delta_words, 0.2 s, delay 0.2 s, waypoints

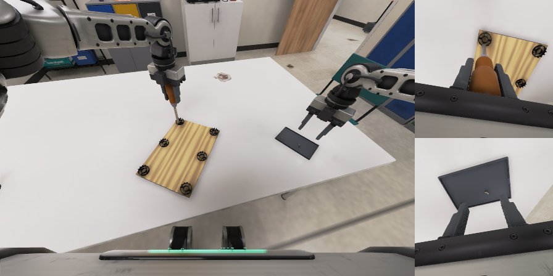R 390 396 342, -10 99 -9, 67 0 -74, 56. L -134 325 450, -1 100 -1, 92 0 -39, 37. Base. Head 0 52. Camera 478, 0 79 62, 100 0 0

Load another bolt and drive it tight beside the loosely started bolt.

R right 11 up 18 away 26 tipaway 5 ccw 2 tipright 6 open 54 L down 2 tipaway 0 close 10 B500500500 E500499
